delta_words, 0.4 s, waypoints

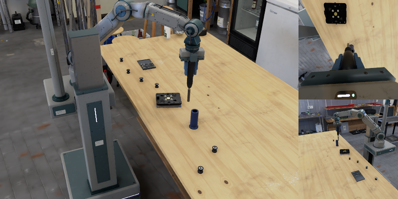R 192 716 1365, -1 100 1, 99 0 13, 34. Base. Camera 1006, -1 54 84, 100 1 0

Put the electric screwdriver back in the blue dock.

R right 24 down 8 near 51 ccw 11 close 9 B500500500
